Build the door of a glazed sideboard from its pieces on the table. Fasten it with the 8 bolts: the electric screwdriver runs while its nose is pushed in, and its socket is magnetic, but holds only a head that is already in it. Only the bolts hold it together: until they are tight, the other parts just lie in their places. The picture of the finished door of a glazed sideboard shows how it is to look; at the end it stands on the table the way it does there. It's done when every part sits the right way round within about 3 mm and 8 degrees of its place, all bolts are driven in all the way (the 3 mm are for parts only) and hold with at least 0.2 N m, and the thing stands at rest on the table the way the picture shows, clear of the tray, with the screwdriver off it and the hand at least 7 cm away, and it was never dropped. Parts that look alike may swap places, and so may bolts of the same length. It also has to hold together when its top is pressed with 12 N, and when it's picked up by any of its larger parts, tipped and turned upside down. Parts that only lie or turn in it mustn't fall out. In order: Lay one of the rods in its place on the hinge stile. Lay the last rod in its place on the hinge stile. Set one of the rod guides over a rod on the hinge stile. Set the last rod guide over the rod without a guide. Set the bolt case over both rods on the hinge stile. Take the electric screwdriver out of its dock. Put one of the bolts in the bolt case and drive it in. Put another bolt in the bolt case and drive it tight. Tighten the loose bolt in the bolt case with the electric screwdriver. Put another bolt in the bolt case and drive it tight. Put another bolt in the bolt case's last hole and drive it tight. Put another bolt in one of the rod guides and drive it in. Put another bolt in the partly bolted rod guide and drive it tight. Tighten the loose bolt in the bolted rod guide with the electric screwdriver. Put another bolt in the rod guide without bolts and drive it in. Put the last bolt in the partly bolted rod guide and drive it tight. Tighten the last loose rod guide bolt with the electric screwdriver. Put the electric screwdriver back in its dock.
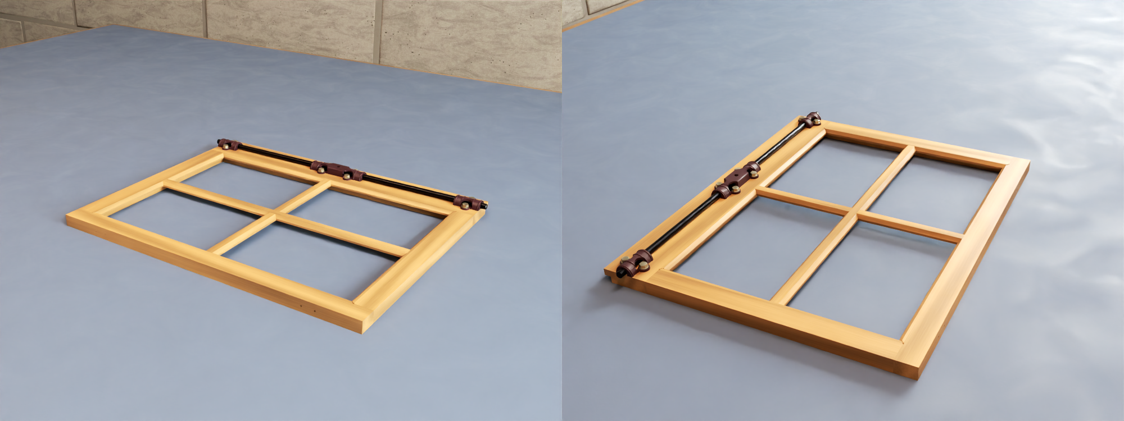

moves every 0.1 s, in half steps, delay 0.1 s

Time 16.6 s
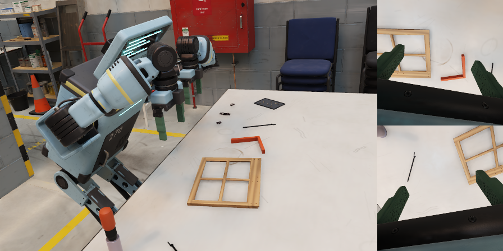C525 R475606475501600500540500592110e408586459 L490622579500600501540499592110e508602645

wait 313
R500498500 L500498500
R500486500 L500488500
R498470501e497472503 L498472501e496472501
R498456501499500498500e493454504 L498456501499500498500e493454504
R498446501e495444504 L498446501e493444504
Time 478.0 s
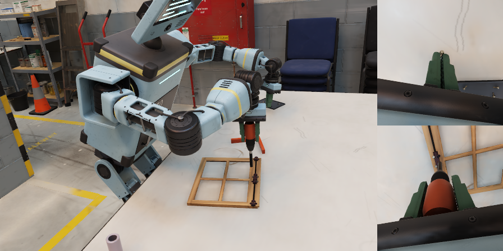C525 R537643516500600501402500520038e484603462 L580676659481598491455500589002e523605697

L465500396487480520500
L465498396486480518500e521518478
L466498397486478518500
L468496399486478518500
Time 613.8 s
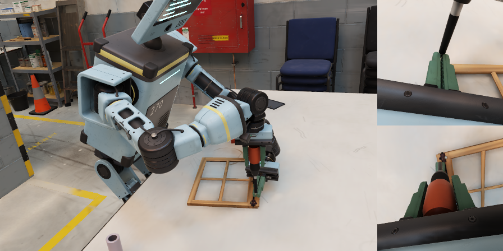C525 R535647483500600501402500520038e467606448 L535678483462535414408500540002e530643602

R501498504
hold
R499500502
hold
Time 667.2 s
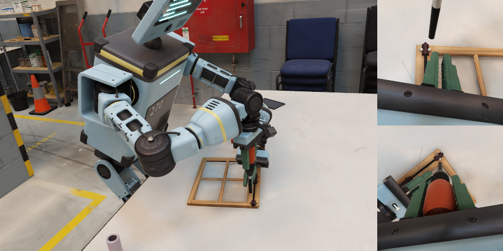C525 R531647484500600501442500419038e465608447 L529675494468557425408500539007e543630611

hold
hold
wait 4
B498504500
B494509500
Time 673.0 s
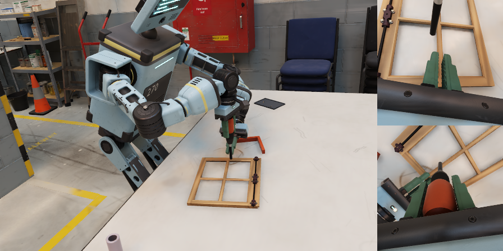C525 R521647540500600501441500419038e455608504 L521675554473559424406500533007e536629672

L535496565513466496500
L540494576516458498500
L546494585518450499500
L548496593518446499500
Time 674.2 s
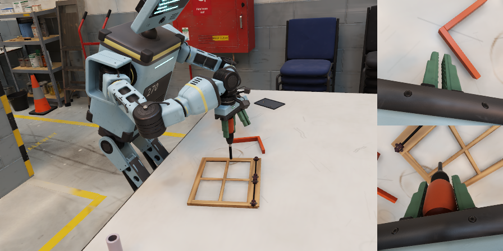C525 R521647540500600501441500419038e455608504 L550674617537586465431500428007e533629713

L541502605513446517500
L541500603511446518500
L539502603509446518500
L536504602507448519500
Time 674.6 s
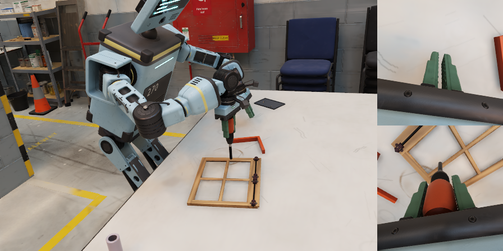C525 R521647540500600501441500419038e455608504 L559674640535593487467499406007e531625723

L534506601507448519500
L536504600505446519500e487472543
L535500598501446518500
L535500596499448519500
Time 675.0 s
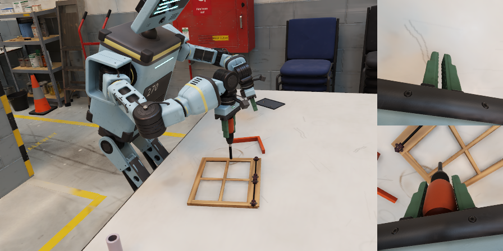C525 R521647540500600501441500419038e455608504 L567675662523597502507500400007e528619733

L534504594497448519500
L534508594495448518500
L534512592492448517500
L534518592492448517500
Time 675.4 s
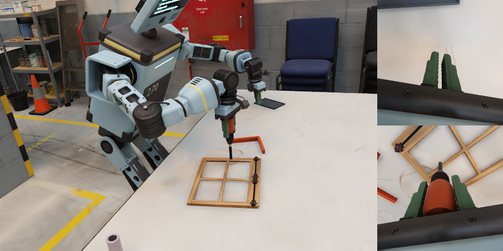C525 R521648540500600501441500419038e455608504 L574676683507600504546500411007e523615741

L532522593492448515500
L529522583491454513500
L526520572491460511500
L522516556491466507500
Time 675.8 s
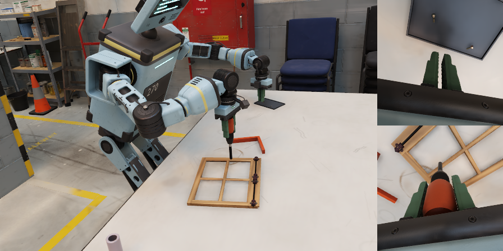C525 R521647540500600501441500419038e455608504 L581681701496600497574501433007e520614745

L514512542493474504500
L510508528495482504500
L507506517497488503500
L504504507
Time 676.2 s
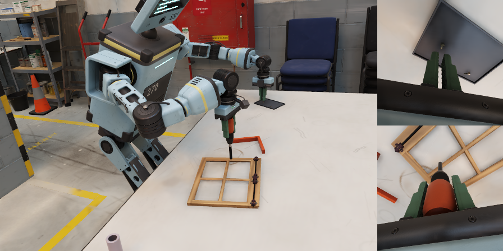C525 R521647540500600501441500419038e455608504 L583683708494599491584501446007e519614746

hold
hold
hold
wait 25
L498504501
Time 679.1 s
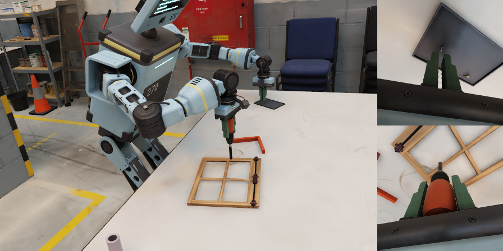C525 R521648540500600501441500419038e455608504 L584684708494599492584501446007e519614746

L500506500
L501508502
L502508499
L499510498
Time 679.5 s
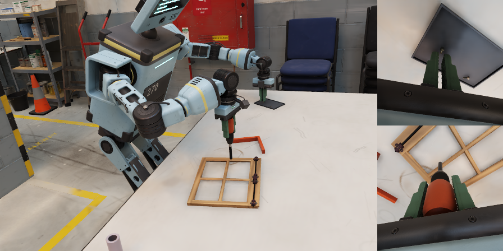C525 R521647540500600501441500419038e455608504 L584685709494599492584501446007e519614746

L499510498
L499508498
L500506500
L501504502
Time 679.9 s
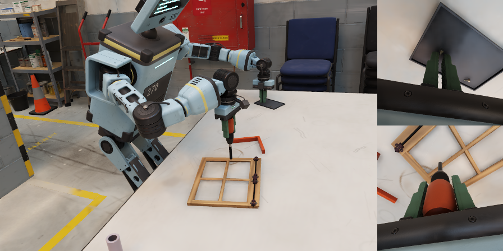C525 R521648540500600501441500419038e455608504 L584687708494599492584501446007e519615745

L501504502
L498504501
L498504501
L500500500
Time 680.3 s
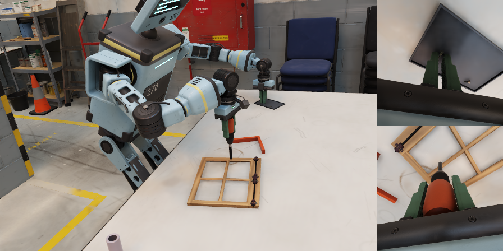C525 R521648540500600501441500419038e455608504 L584688708494599492584501446007e519615745

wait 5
L498500501500500500497
hold
hold
hold
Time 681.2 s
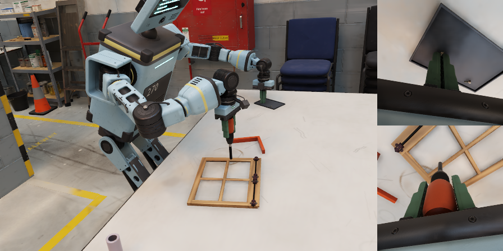C525 R521647540500600501441500419038e455608504 L583688708494599492584501446002e519615746

L500498500500500500497
L500494500
L500488500
L500486500500500500504
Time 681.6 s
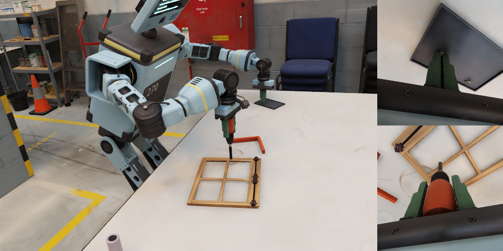C525 R521648540500600501441500419038e455608504 L583686708494599492584501446002e519615746

L502484499
L502486499
L502490501
hold
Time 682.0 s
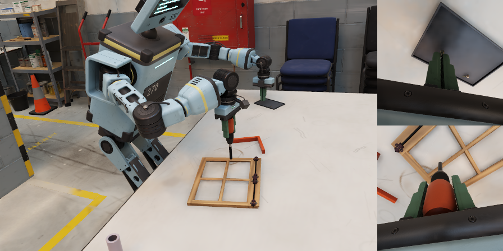C525 R521647540500600501441500419038e455608504 L584683708494599492584501446002e519614746

hold
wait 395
R502498501 L499498496500502500500
R512494507e511484503 L495496489500508500500
R527490515e525474510 L491492475501520498500
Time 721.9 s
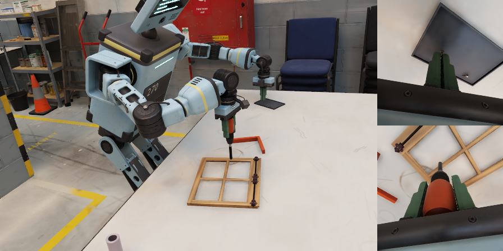C525 R521647541499600501441500419038e456607504 L584683708494599492583501445002e519614746

R549484528 L485486454501536498500
R564480538 L480482435502548499500
R564480538 L480478427501556498500
R557486534499498498500 L479478423501560498500
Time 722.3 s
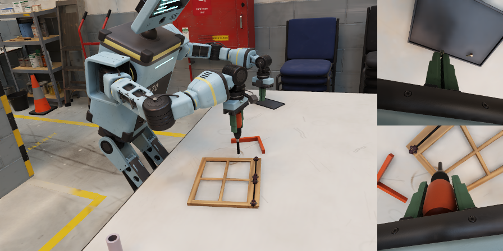C525 R533644547499600501441500419038e468603512 L580680697493600495563500422002e522615743

R548488530 L481482422503562497500
R537490523 L481488424501562496500
R527492515 L483492424499562496500
R515496508 L481496424501562496500
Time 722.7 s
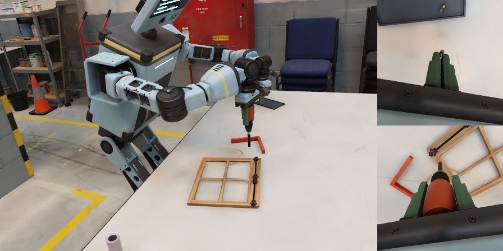C525 R543642553500600501442500418038e475601520 L576676680495600499520500402002e527618735

R505498505 L481498422501562496500
L482498420499562496500
L482498418498560494500
L480500418496560493500
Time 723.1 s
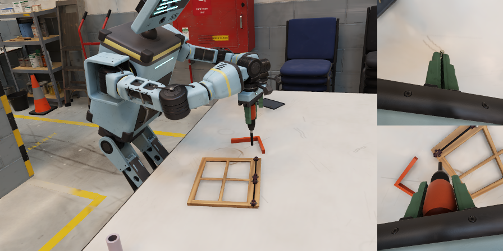C525 R544642554500600500442500418038e476601520 L572676662498600501472500404002e532621725

L477500417493562491500
L477500415493560489500e516504458
L478496411489558489500
L478496404484558488500
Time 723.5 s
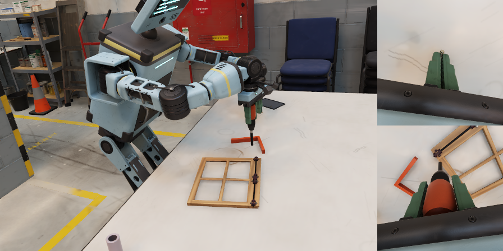C525 R544642554500600501442500418038e475601520 L567675643505600496432500427002e535623716

L478496398479556485500
L477492394475554486500
L475494393472552487500
L472498391468550488500
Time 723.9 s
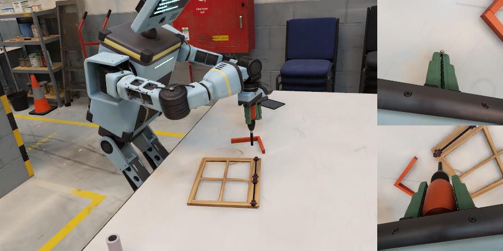C525 R544642554500600501442500418038e475601520 L562674620509597476407500463002e537626706

L470502392462548492500
L471502394457544495500
L467504395452536499500
L466504397446528500500
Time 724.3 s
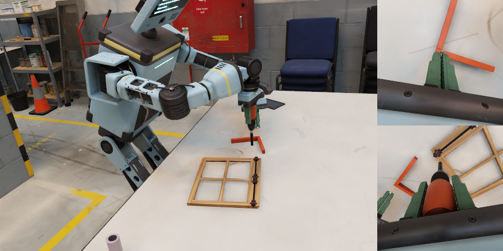C525 R544642554500600501442500418038e475601520 L555674596501585447400500498002e534633699

L468504405443520503500
L474504412441514506500
L481504422446508507500
L486504433454502506500
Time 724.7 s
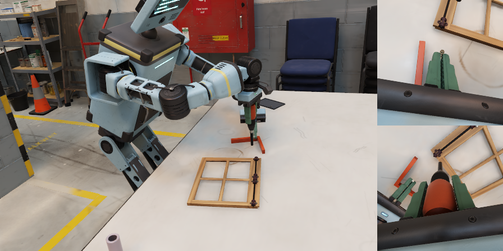C525 R544642554500600501442500418038e475601520 L548675575488556418401500514002e527645691

L491504446466500505500
L494506454478500504500
L493506460488500501500
L492506463
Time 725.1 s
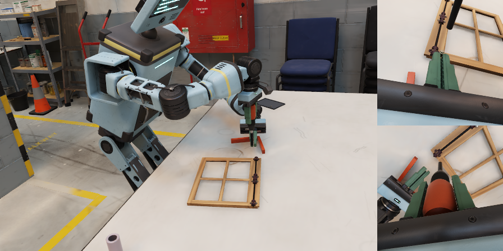C525 R544642554500600501442500418038e475601520 L546676563486535408401499515002e520651682

L494504464498500501500
L495504468
L496502476
L498502484
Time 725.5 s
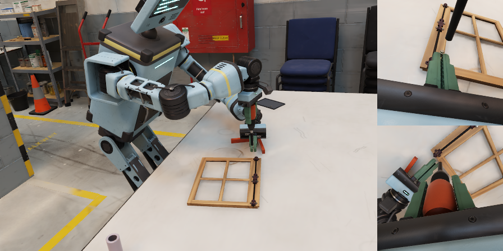C525 R544642554500600501442500418038e475601520 L545677555486534407401500515002e519651675

R500498500
L499500498
hold
hold
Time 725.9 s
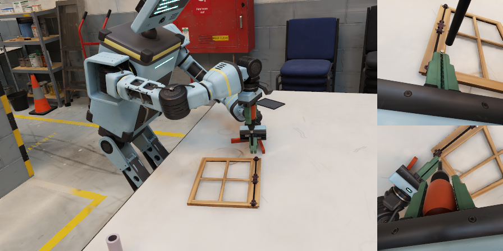C525 R544642554500600501442500418038e475601520 L545677554486534407401500515002e519651674

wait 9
R502502499
R504506499
R504510499
R506508498
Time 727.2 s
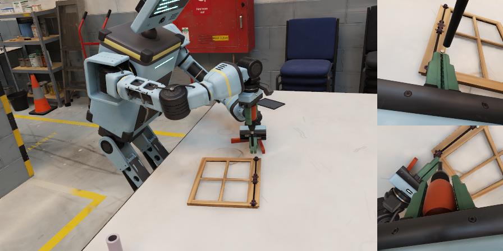C525 R545644554500600501442500418038e476601521 L545677554486534407401500515002e519651674

R504506499498500501500
R500504500 L500498500
R498506501
R500506500
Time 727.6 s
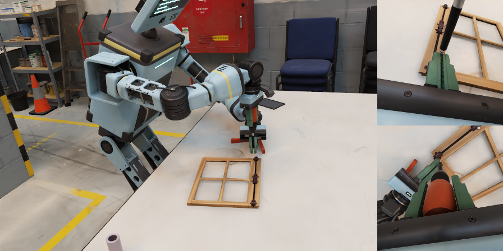C525 R545645554500600500442500418038e476602521 L545677554486534407401500515002e519651674

R500504500
hold
R500500500
R500502500
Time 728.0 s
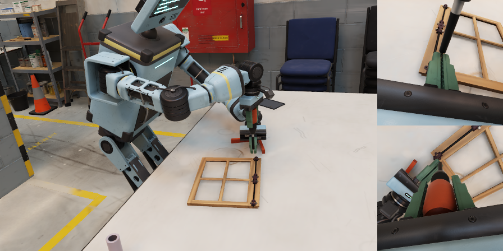C525 R545646554500600500442500418038e476602521 L545677554486534407401500515002e519651674

R500498500
L500498500
hold
hold
hold
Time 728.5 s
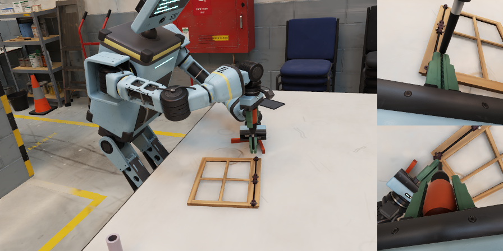C525 R545646554500600500442500418038e476602521 L545677554486534407401500515002e519651674

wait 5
R498498501500506500500
R498498501500520500500
R500500500500532500500
R500500500500538500500
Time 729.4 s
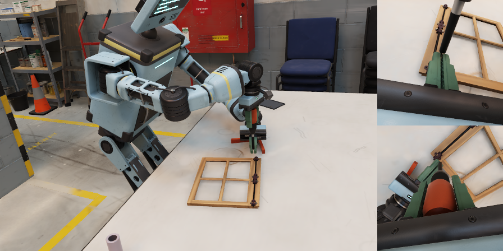C525 R545646554500600500431500427038e476603521 L545677554486534407401500515002e519651674

R500500500500538500500
R498500501500536500500
R498500501500536500500
R498500501500538500500
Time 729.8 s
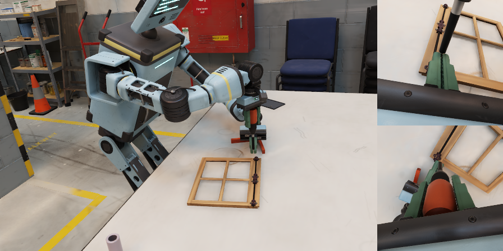C525 R545646554500600500413500450038e476604521 L545677554486534407401500515002e519651674

R500500500500538500500
R500500500500536500500
R498500501500536500500
R498500501500536500500
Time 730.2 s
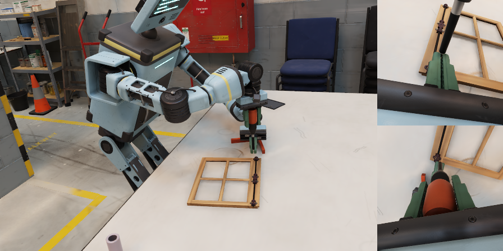C525 R545647554500600500403500477038e476605521 L545677554486534407401500515002e519651674

R498500501500536500500
R500498500501538502500
R500498500501538502500
R498500501500536500500
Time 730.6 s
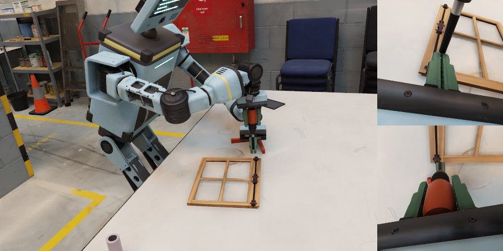C525 R545646554500600500400500506038e476605522 L545677554486534407401500515002e519651674

R498500501500530500500
R498500501501516502500
hold
hold
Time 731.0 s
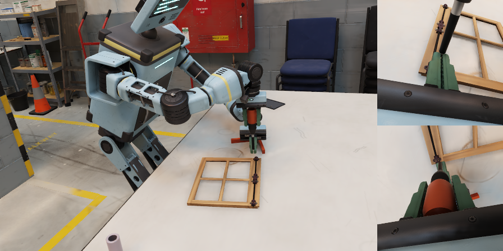C525 R545647554500600500402500520038e476606522 L545677554486534407401500515002e519651674

hold
hold
hold
hold
R500500500500498500500
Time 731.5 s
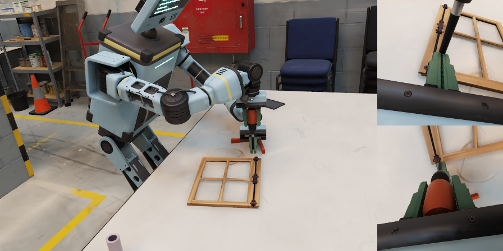C525 R545647554500600500402500520038e476606522 L545677554486534407401500515002e519651674

R500500500500484500500
R500498500501470502500
R500498500501464502500
R500498500500462500500
